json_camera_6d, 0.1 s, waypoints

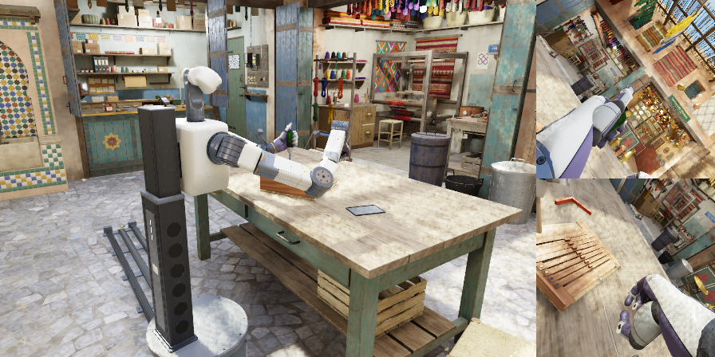R 323 -56 1737, 1 96 28, 26 -27 93, 1, tips 17 35 106, 18 59 108, 6 43 74, -10 40 66, -21 39 60. L 158 -210 1799, 95 -16 -28, -18 45 -88, 0, tips 67 -94 79, 21 -45 87, 5 -37 79, -11 -34 75, -28 -43 77. Base. Camera 609, -1 -96 -28
{"right": {"position": [0.323, -0.056, 1.737], "rotation": [-0.966, -0.066, 0.249, 0.258, -0.273, 0.927], "gripper": 0.001, "thumb": [0.017, 0.035, 0.106], "index": [0.018, 0.059, 0.108], "middle": [0.006, 0.043, 0.074], "ring": [-0.010, 0.040, 0.066], "little": [-0.021, 0.039, 0.060]}, "left": {"position": [0.158, -0.210, 1.799], "rotation": [-0.268, -0.880, -0.393, -0.181, 0.447, -0.876], "gripper": 0.000, "thumb": [0.067, -0.094, 0.079], "index": [0.021, -0.045, 0.087], "middle": [0.005, -0.037, 0.079], "ring": [-0.011, -0.034, 0.075], "little": [-0.028, -0.043, 0.077]}, "base": [0.000, 0.000, 0.000]}

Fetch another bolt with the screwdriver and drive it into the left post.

{"right": {"position": [0.322, -0.056, 1.737], "rotation": [-0.966, -0.066, 0.249, 0.258, -0.274, 0.927], "gripper": 0.001, "thumb": [0.017, 0.035, 0.106], "index": [0.018, 0.059, 0.108], "middle": [0.006, 0.043, 0.074], "ring": [-0.010, 0.040, 0.066], "little": [-0.021, 0.039, 0.060]}, "left": {"position": [0.167, -0.218, 1.824], "rotation": [-0.260, -0.883, -0.391, -0.184, 0.443, -0.877], "gripper": 0.000, "thumb": [0.064, -0.095, 0.080], "index": [0.021, -0.045, 0.083], "middle": [0.005, -0.038, 0.074], "ring": [-0.011, -0.035, 0.071], "little": [-0.028, -0.043, 0.075]}, "base": [0.000, 0.001, 0.000]}
